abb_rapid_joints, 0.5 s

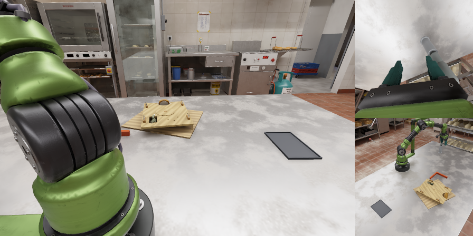R joints -52 37 24 73 -27 65 -15, 200 531 179, 1 31 -95, -95 31 9, 62. Camera -174 -122 314, 90 -2 -43, -3 -100 -1
MoveAbsJ [-52.3,36.5,23.7,73.2,-27.3,64.9,-15.0], vmax, fine, tool0;
g_MoveTo 62.1;

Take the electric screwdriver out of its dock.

MoveAbsJ [-47.1,33.0,33.6,86.3,-22.6,46.1,-29.2], vmax, fine, tool0;
